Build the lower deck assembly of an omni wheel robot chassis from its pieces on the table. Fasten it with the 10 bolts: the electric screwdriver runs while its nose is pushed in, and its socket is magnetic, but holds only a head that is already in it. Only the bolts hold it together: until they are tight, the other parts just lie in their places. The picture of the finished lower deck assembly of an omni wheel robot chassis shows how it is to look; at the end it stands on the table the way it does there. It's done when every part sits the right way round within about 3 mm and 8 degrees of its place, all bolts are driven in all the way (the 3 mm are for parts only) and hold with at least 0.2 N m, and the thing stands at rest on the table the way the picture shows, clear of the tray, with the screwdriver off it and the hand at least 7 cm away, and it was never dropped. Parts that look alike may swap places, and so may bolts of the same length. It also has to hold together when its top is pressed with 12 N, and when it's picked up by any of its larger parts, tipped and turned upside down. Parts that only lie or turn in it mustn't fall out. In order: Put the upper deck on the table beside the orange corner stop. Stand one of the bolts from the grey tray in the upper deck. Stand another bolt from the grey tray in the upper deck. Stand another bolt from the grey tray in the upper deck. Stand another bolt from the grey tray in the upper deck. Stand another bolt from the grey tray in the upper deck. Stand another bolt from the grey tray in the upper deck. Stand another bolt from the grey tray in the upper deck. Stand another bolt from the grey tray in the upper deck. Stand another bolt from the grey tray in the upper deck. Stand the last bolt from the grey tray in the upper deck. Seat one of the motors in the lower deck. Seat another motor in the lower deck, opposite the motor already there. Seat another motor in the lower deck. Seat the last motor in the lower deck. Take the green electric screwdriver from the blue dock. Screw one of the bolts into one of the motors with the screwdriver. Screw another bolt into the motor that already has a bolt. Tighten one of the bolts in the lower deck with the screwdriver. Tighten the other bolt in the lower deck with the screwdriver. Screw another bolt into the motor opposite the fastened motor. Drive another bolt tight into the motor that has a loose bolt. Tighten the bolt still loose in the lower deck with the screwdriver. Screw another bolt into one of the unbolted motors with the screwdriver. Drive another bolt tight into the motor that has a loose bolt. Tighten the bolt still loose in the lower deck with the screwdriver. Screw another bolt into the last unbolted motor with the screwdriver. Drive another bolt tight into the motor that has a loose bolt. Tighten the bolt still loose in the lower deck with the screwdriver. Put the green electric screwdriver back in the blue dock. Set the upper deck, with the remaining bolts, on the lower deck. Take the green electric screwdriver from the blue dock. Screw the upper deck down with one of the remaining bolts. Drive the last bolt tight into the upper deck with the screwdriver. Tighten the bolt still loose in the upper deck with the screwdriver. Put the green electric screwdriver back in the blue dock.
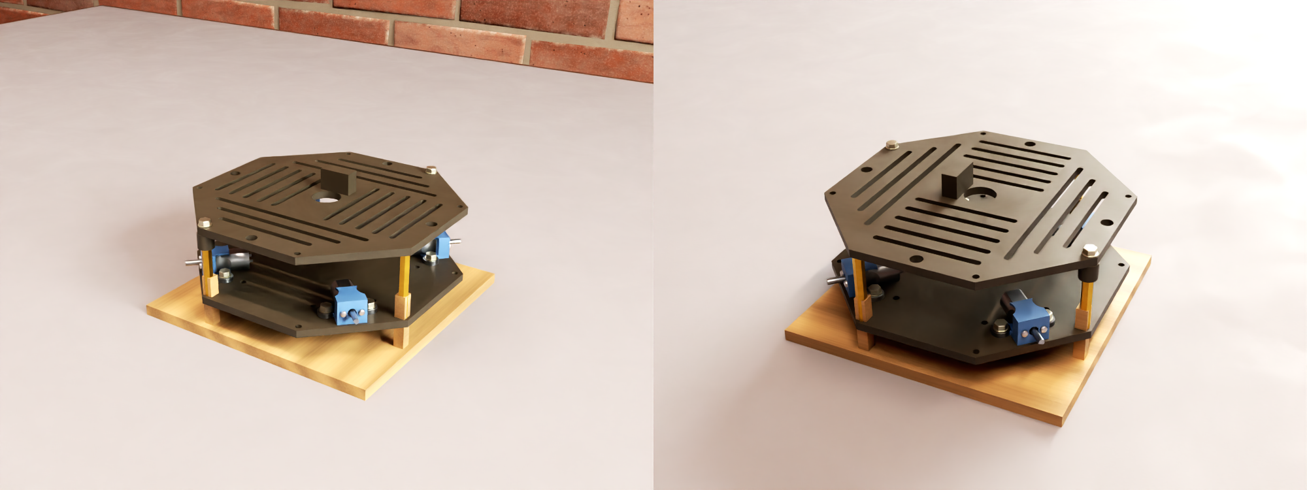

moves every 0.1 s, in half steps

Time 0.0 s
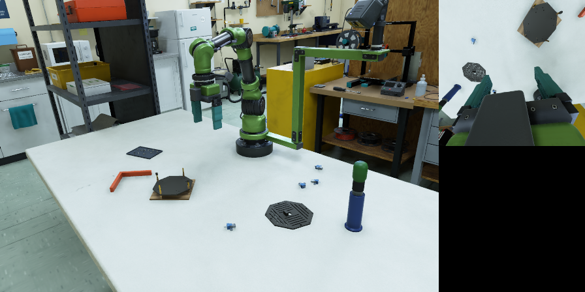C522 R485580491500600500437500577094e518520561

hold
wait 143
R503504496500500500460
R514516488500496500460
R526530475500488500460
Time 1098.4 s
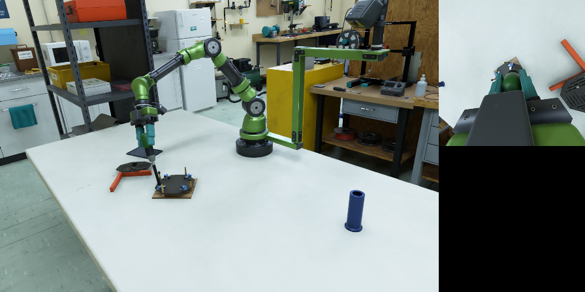C522 R427603511509584446415535540036e487528577

R492496511493500493500
R500488498502500500500
R505484493507500505500
R505488493507500505500
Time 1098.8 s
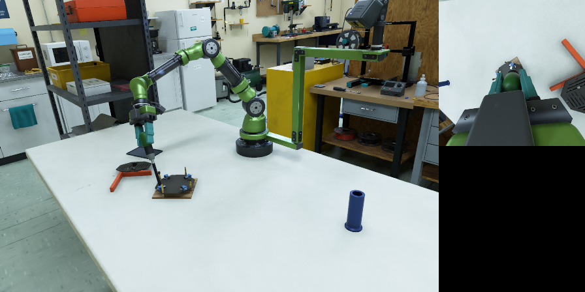C522 R427602512510583445415536540036e487528577

hold
hold
hold
R500498500
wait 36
R500498500
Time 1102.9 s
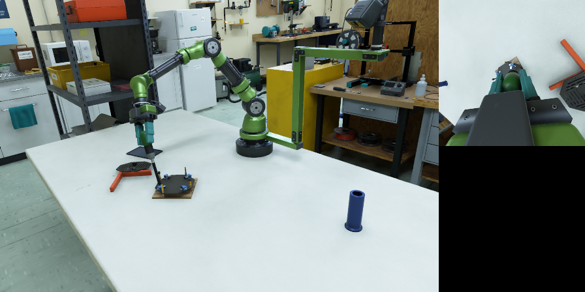C522 R427601511509584447415534540036e487528577

R505490495503492505500
R510480485506482513500
R520474475510474518500
R525474469511470520500
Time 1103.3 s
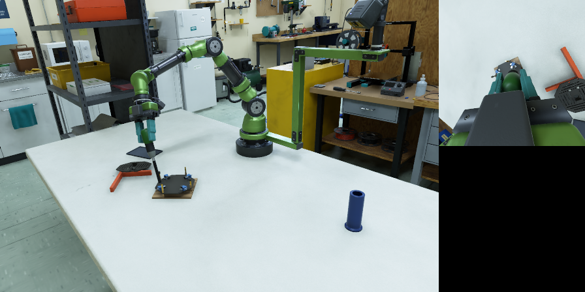C522 R430597508508588453407524529036e489527575

R529474464513464522500
R532476460515460522500
R534482460516460518500
R533486464516462516500
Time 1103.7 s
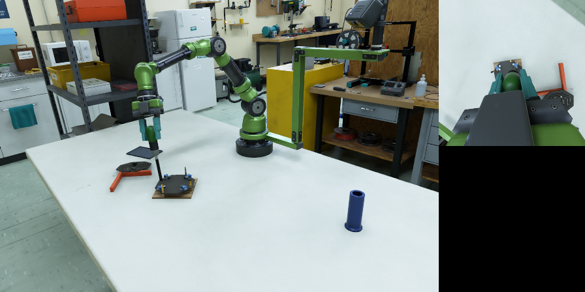C522 R437593499506594466400507503036e492527569

R531496468514464516500
R528504470514464514500
R521514477512468512500
R516516484511474510500
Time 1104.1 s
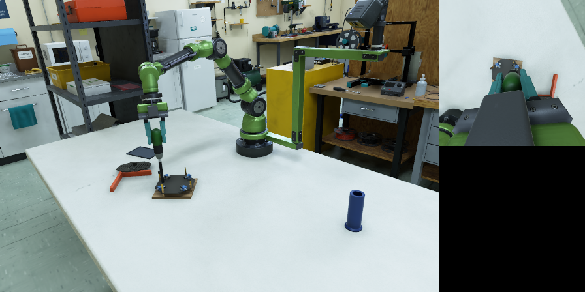C522 R442595494503597477402498478036e493528564

R509514493505486505500
hold
R500498500500498500500
hold
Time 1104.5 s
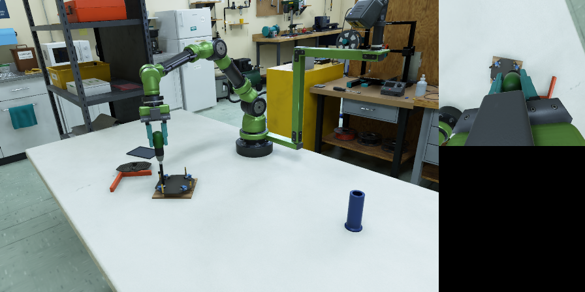C522 R443596493503598479404497473036e492529563

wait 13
R500500500
R498508498
R498514498
R498512498
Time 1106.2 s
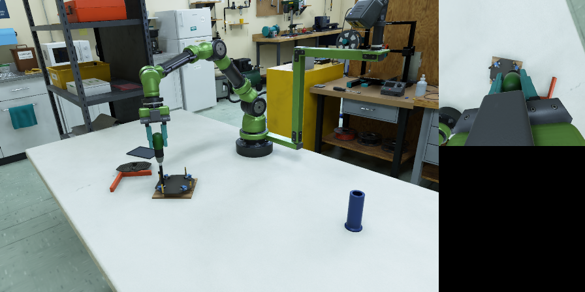C522 R442598493503598479404497474036e492529562

hold
hold
hold
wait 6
R500502500
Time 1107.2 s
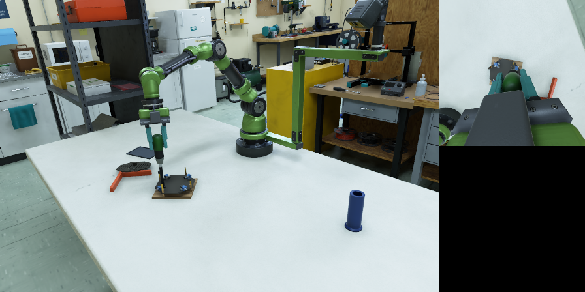C522 R442598493503598479404497474036e492529562

R500504500
R500504500
hold
hold
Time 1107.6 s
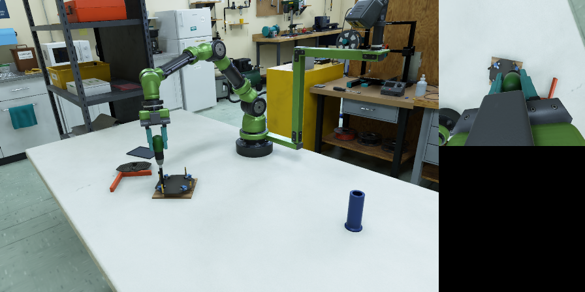C522 R442599493503598479404497474036e491529562

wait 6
R500500502
R500506502
R500514500
R500514500
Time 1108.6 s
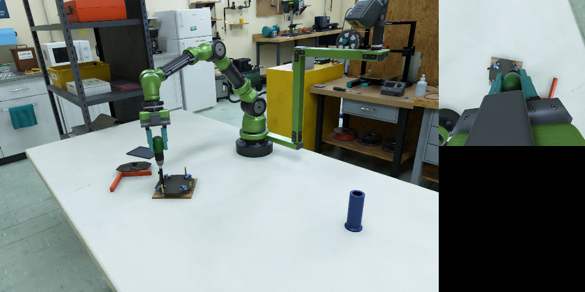C522 R442600493503598479404497474036e491530562

hold
hold
hold
hold
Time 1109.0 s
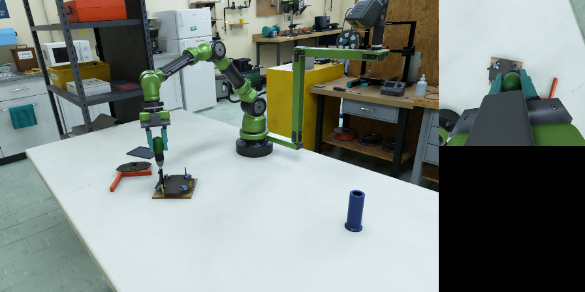C522 R442601493503598479404497474036e491530562

hold
hold
hold
hold
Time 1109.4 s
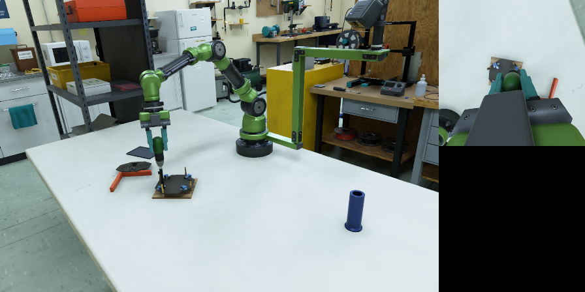C522 R442601493503598479404497474036e491530562

hold
R502508500
R502510500
R500510500
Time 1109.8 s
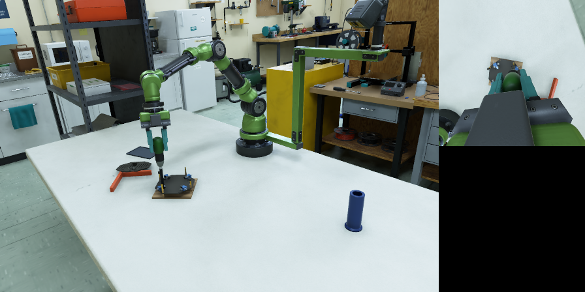C522 R442601493503598479404497474036e491530562

R500510500
R500512500
hold
R500512502
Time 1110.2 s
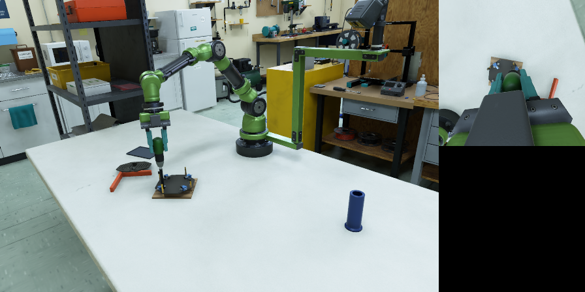C522 R442601493503598479404497474036e491530562

hold
hold
hold
hold
